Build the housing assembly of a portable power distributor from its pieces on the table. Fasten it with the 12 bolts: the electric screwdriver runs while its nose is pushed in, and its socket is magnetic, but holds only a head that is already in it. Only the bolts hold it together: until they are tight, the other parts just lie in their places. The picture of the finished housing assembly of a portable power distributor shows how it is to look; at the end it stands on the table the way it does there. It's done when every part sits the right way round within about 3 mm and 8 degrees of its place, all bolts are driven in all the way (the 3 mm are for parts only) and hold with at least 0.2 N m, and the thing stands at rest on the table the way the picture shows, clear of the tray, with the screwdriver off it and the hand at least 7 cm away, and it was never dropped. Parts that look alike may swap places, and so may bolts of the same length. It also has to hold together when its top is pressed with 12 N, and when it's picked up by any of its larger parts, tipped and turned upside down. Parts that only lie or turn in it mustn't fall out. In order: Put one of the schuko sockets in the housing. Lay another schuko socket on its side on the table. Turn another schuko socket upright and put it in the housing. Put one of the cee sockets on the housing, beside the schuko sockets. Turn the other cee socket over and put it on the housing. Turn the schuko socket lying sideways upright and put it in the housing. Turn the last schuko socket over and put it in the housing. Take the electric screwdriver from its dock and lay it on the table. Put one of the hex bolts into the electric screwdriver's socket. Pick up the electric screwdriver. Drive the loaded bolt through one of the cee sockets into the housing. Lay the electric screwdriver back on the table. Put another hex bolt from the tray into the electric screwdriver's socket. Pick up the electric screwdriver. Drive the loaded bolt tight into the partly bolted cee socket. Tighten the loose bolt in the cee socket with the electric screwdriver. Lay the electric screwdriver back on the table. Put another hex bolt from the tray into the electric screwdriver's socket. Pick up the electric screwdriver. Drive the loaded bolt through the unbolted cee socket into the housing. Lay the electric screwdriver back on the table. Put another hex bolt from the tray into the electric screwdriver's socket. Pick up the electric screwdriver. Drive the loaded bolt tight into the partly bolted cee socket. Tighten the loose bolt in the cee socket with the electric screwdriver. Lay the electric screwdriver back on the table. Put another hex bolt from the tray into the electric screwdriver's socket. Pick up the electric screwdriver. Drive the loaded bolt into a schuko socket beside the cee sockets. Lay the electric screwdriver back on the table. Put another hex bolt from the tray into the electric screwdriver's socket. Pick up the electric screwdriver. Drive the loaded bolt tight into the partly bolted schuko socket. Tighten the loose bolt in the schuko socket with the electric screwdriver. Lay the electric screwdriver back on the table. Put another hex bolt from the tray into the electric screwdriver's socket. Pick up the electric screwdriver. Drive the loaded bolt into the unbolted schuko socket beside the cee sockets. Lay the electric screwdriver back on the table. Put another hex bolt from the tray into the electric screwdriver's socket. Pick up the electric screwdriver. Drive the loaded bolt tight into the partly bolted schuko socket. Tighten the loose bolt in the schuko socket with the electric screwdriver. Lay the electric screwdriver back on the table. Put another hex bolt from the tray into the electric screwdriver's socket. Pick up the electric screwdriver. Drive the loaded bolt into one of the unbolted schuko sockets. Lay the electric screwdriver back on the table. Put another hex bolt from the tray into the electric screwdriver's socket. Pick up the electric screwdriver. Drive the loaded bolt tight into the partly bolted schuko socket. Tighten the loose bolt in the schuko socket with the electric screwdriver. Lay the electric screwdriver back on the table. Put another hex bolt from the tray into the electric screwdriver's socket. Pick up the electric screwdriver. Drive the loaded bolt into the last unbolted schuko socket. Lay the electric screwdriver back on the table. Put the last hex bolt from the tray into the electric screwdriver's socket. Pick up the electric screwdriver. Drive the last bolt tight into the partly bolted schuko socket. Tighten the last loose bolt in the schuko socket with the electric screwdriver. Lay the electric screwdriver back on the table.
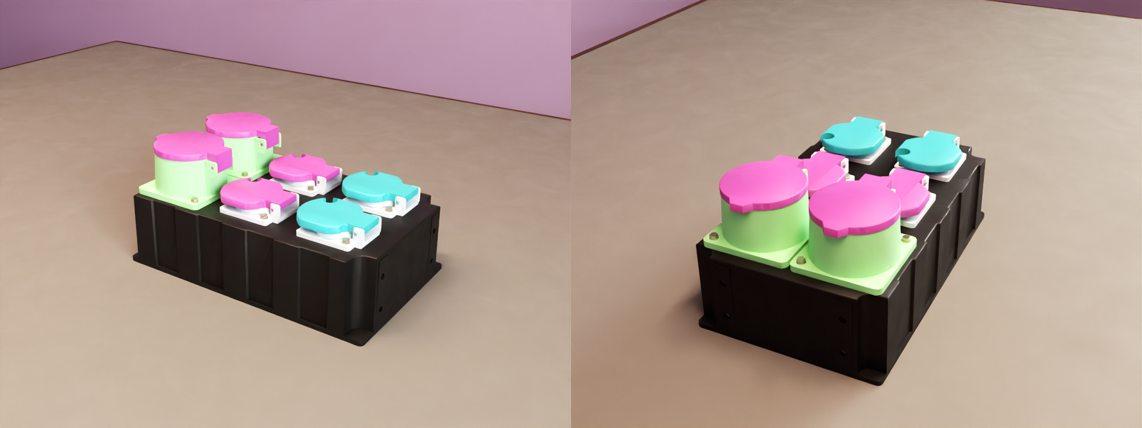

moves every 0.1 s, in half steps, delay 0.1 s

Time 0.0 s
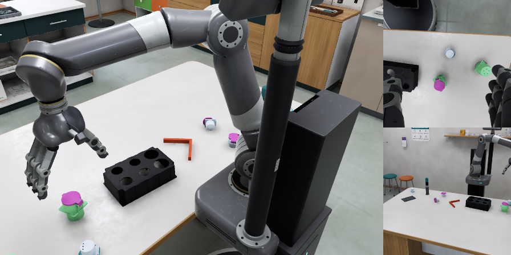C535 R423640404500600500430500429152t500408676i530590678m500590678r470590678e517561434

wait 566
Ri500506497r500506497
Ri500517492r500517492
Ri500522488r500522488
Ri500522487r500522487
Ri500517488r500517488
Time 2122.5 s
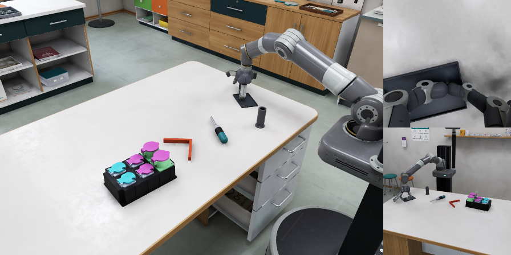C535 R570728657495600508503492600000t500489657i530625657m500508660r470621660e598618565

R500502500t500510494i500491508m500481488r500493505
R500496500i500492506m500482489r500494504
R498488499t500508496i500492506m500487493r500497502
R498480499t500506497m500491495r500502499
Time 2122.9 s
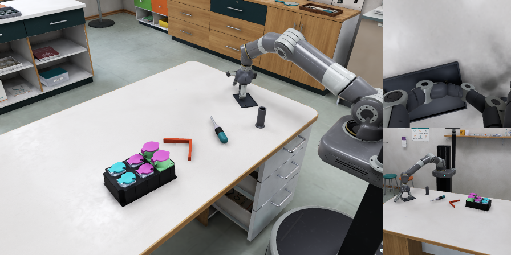C535 R570728657495600508503492600000t500489657i530616665m500506659r470609669e598618565

R498484499t500503498i500502499m500495497r500506496
Rt500501499i500506496m500498499r500508494
Ri500508494r500508494
Rt500502499i500506495r500507495
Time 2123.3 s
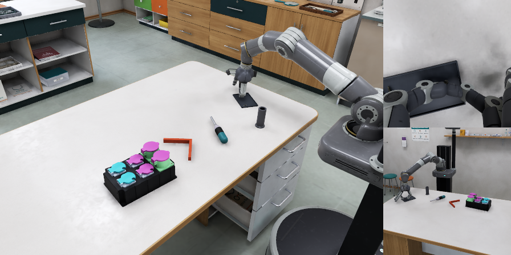C535 R570725657495600508503492600000t500489657i530613667m500506659r470611668e598616564

Ri500505496
Ri500505496r500505496
hold
Rr500502498
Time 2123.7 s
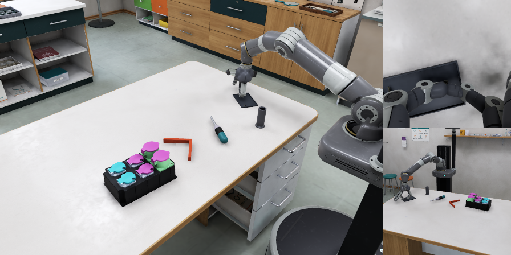C535 R570725657495600508503492600000t500489657i530616665m500506659r470618663e598616564

Rt500503499m500497499r500501499
Rr500499500
Rt500503498r500497502
Rt500503498
Rm500496498
hold
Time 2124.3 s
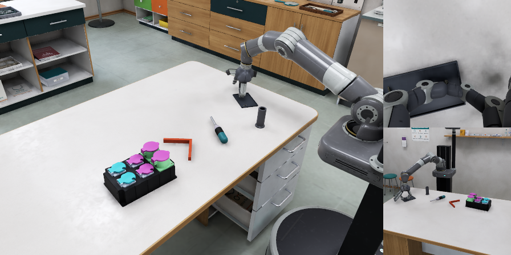C535 R570725656495600508503492600000t500489657i530616664m500506660r470616664e598616564

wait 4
Rm500497499
hold
hold
R498500499
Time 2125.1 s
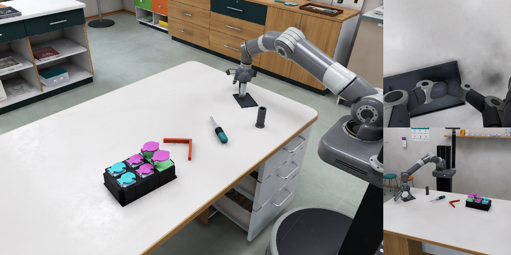C535 R570725656495600508503492600000t500489658i530616664m500506660r470616664e598616564

R497496495500496500500r500499501
R490492487500488500500i500501499r500497502
R478488474498474499500r500496503
R465488460500462497500i500499500r500494504
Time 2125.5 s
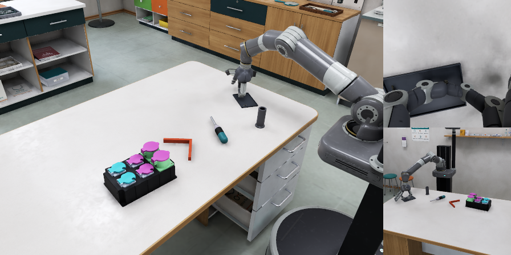C535 R567724653495600507493493599000t500489658i530615665m500506660r470613666e598614563

R451490443500448497500i500499500r500493505
R444492430497436497500i500499500m500498499r500493504
R441492424497428497500
R441490424500426497500i500505497e492476470
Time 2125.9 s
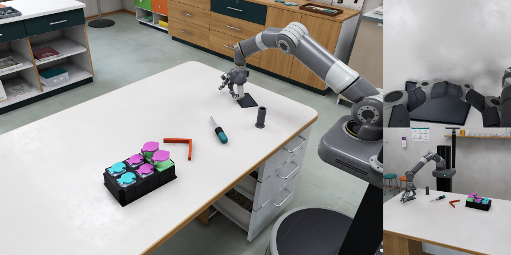C535 R557722641494600504455494589000t500489657i530608670m500506660r470606671e598609558

R439490423500426497500r500501499
R435492419498426496500t500502499i500507495m500499500r500503499
R435494422498426496500i500506496r500504498
R432494422500426497500i500505496r500503498
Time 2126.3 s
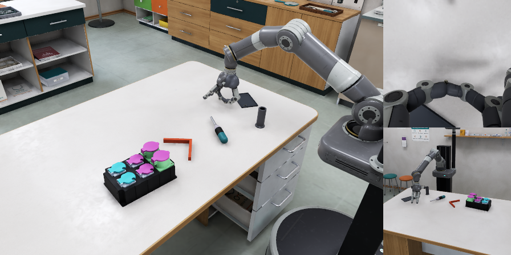C535 R544720623495600501413495550000t500489658i530612668m500506660r470607670e596604552

R434496424500426497500r500502498
R438500427500430497500r500502498
R448508438500438497500i500499500r500502499
R458514447501450498500i500498501r500502499e481508482
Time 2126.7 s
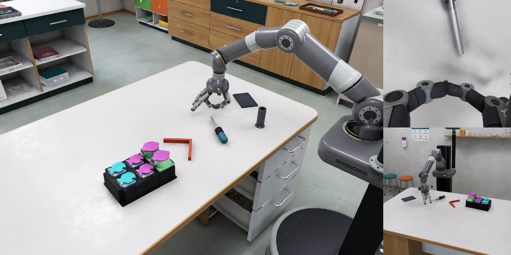C535 R528720606497600499400497491000t500489658i530615665m500506660r470610668e593604546

R471518463501464498500i500497502
R481516476500478500500
R491516489499490502500
R497512497
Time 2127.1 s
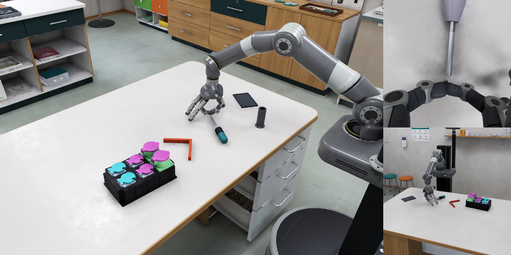C535 R524723600498600499404498472000t500489658i530613666m500506660r470611667e590605545

Rr500501499
R500502500500500500500
R500500500
hold
hold
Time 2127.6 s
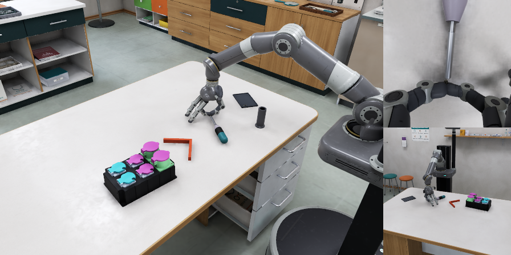C535 R524725600498600499404498472000t500489658i530612667m500506660r470612666e590606545

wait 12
R500500500500502500500
R501500496500508500500
R501500493500510500500
R501500493
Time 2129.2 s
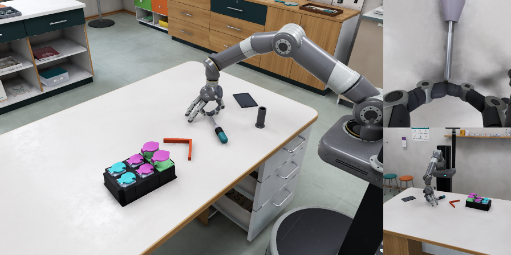C535 R524725599498600499403498475000t500489658i530612667m500506660r470612666e590606544

R502500494501502498500
R502500494
R501500496501500498500
R500500497502500491500
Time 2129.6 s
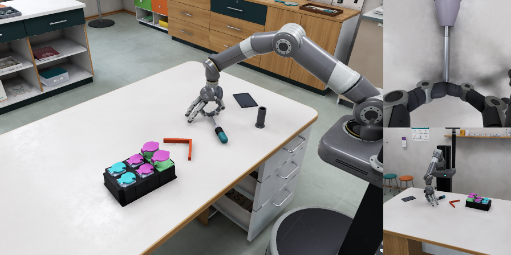C535 R524725598498600500403498477000t500489658i530612667m500506660r470612666e590605543

R500500497503500487500
R500500497
R504500498
R507500498
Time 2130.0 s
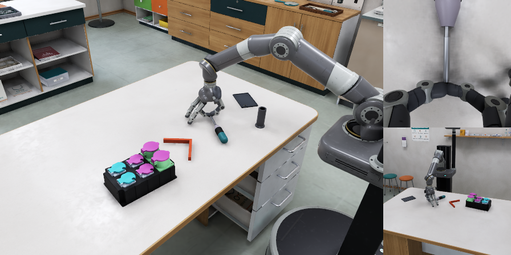C535 R524725598504600501403505477000t500489658i530612667m500506660r470612666e587608542

R504500498
R504500498
hold
R503498500
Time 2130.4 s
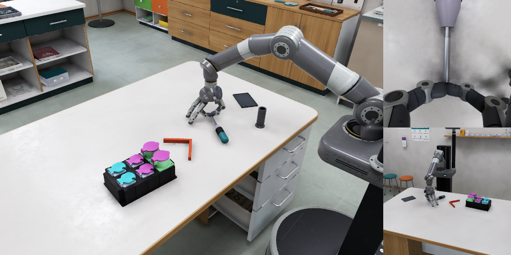C535 R525725598504600501403505477000t500489658i530612667m500506660r470612666e588607542

R502500501
R499500504
R498500506
R498500509
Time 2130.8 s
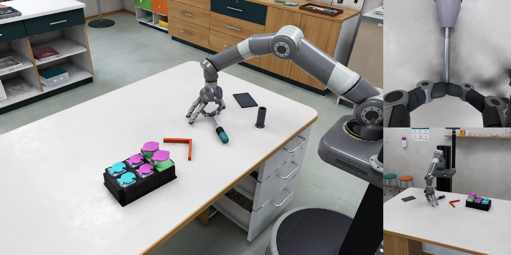C535 R525725598504600501403505477000t500489658i530612667m500506660r470612666e588607542

R498500509
R498500509m500498499
R498500509
Rt500501499
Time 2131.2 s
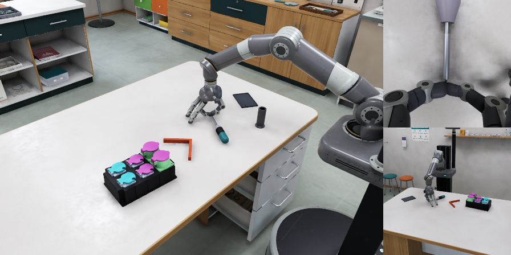C535 R525725600504600501403505477000t500489658i530612667m500506660r470612666e588608543

Ri500501499r500501499
Ri500502499m500498498r500502499
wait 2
Rr500499501
Ri500500499m500498499
hold
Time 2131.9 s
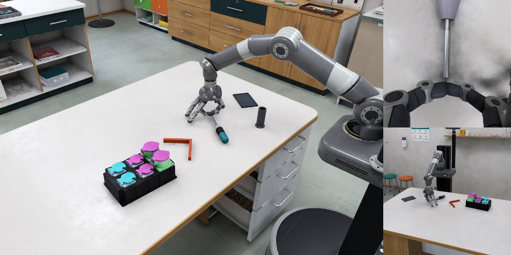C535 R524725600504600501403505477000t500489657i530614666m500506660r470614665e588609543

Ri500499500r500499501
Ri500499501
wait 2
Rt500500499i500501499m500500499r500502498
Rt500497500i500507495m500504500r500507494
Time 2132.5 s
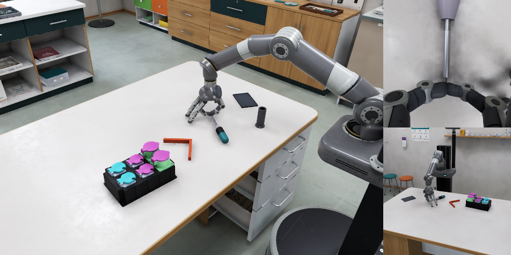C535 R524725600504600501403505477000t500489657i530613666m500506660r470613667e588609543

Rt500494500i500511491m500508500r500511491
Ri500510492m500508500r500510492
hold
hold
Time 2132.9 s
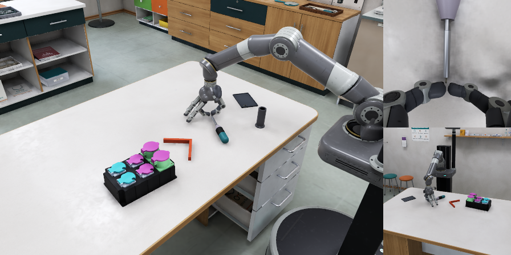C535 R524725600504600501403505477005t500485657i530622659m500513660r470622659e588609543

hold
hold
R500500503
R498498506
R497490510
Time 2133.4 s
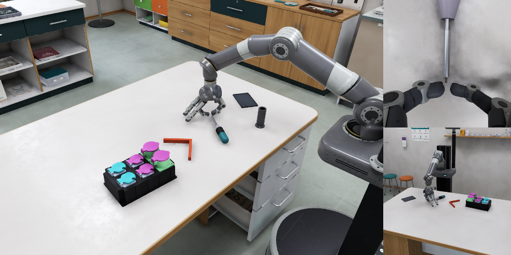C535 R524725601504600501403505477009t500483658i530625657m500515660r470624657e587609543

R497482510
R499468507
R500456503
R500456500
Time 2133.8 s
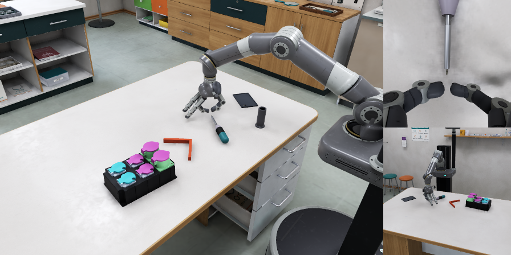C535 R524719602504600501403504477009t500483658i530625657m500515660r470624657e588608544

R498468499
R498482499
hold
hold
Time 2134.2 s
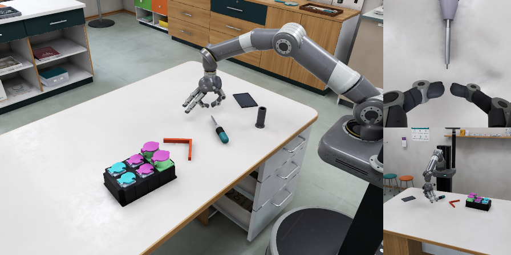C535 R524713602504600501403504477009t500483658i530625657m500515660r470625657e590605543

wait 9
Rt500499501m500500501
Rt500491509i500495504m500508507r500495504
Rt500469520i500484512m500532519r500485512
Rt500445520i500474517m500551519r500474517
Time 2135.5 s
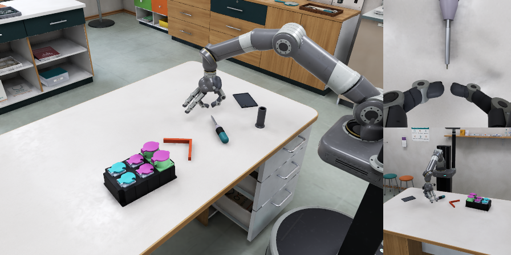C535 R524714602504600501403505477018t500479663i530622659m500520665r470622659e590605543

Rt500438510i500472516m500559510r500473516
Rt500452500i500480510r500480510
Rt500472496
Ri500496502m500512497
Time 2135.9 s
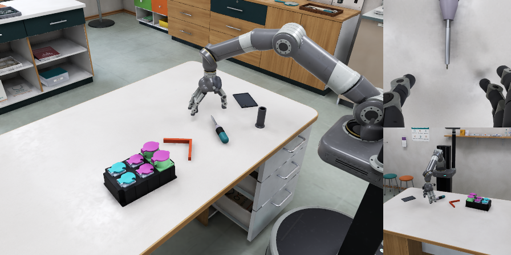C535 R524714602504600501403505477136t500420679i530594676m500579681r470595676e590605543

Rt500495498
Rm500505499
hold
hold
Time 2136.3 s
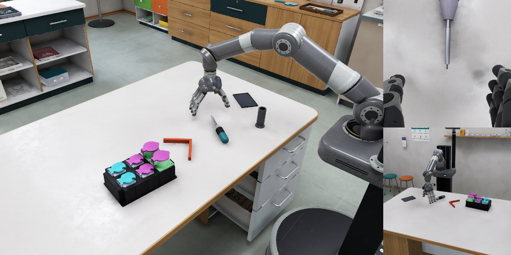C535 R524714602504600501403505477152t500408676i530591678m500590678r470591678e590605543

Rt500502500i500497500m500497500r500496501
R502498494t500511500i500489500m500489500r500488500
R504496483t500512500i500488500m500489500r500487500
R508492465t500510500i500489500m500489500r500489500
R511492452t500508500i500489500m500489500r500489500
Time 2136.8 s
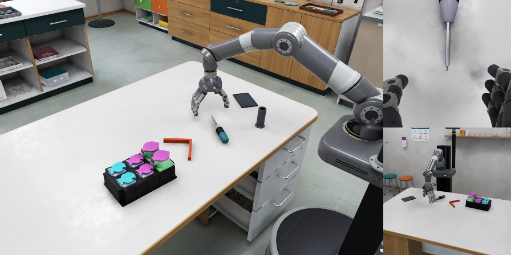C535 R524713600504600501403505477141t500417677i530580678m500581679r470580678e590604542

R516492438499498502500t500506500i500489500m500489500r500488500
R517494423t500506500i500489500m500490500r500489500
R521494419500498503500t500507499i500489500m500490500r500489500
R522496414500498503500t500508499i500489500m500489500r500488500e521452450
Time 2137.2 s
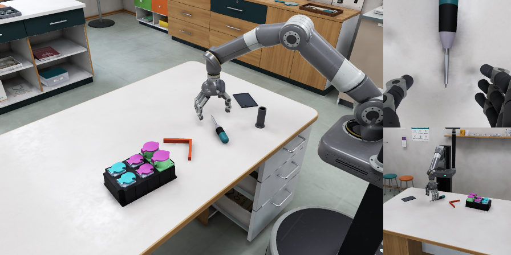C535 R527712587503600501403503476120t500425677i530567678m500568679r470567678e593594534

R521496416499498502500t500508500i500489500m500489500r500488500
R518496416499498502500t500509500i500489500m500489500r500488500
R518496426499498502500t500510500i500488500m500489500r500488500
R517494439t500510500i500488500m500489500r500488500
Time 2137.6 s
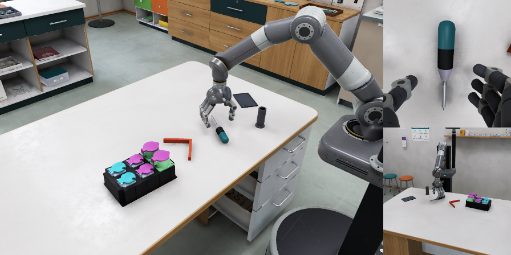C535 R532711568501600501403501475098t500434676i530554678m500555679r470553678e599584524

R512496458497500500500t500510500i500488500m500488500r500489500
R506498474t500510500i500495500m500489500r500495500
R503500490t500510500i500495500m500495500r500496500
Rt500511500m500496500
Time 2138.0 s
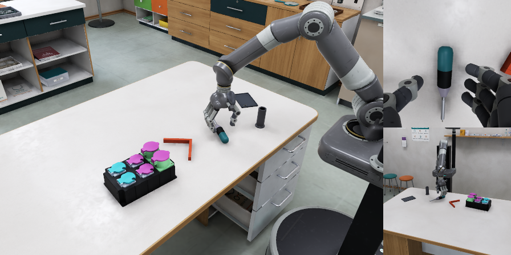C535 R534710558500600500403500474073t500445676i530541678m500541679r470540678e602580519

Rt500511500
R500500500t500502499i500498499m500497499r500498499
Rt500508498i500494499m500494499r500494499
Rt500516496i500490498m500491498r500490498
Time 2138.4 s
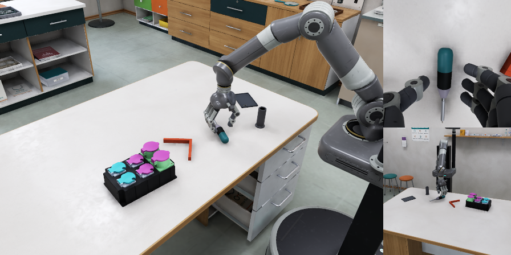C535 R534710558500600500403500474059t500455676i530538678m500537678r470538678e602580519

Rt500519496i500490498m500491498r500490498
Rt500500501i500504501m500505501r500504501
hold
hold
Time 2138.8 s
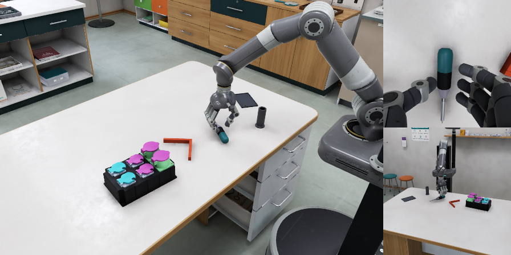C535 R534710558500600500403500474043t500467674i530532677m500533678r470532677e602580519

Rm500503500
hold
hold
R503504500
R504512501
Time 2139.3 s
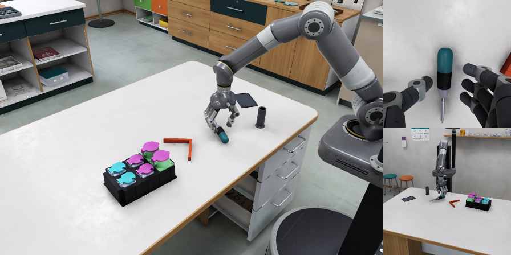C535 R534710558500600500403500474054t500461676i530537678m500538678r470537678e602580519

R506524502
R507536504
R506540502
R503538500
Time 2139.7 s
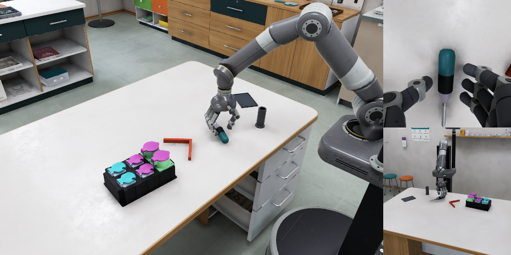C535 R536717558500600500403500474054t500461676i530537678m500538678r470537678e599583521

R501530498e487512497
R501522498
R501512498
hold
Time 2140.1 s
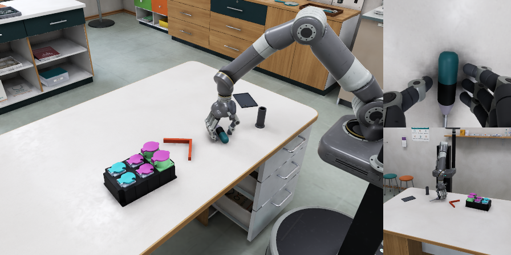C535 R536722558500600500403500474054t500461676i530537678m500538678r470537678e597585521

hold
hold
Rt500505500i500495500m500495500r500495500
hold
Ri500495500m500495500r500495500
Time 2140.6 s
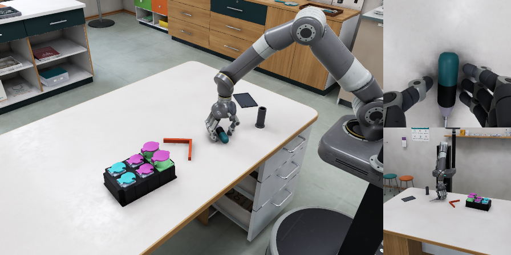C535 R536723558500600500403500474050t500463676i530535678m500536678r470535678e597585521

Rt500505500i500495500m500495500r500495500
Rt500504500i500495500m500495500r500495500
Rt500504500i500495500m500495500r500495500
Rt500504500i500495500m500495500r500495500
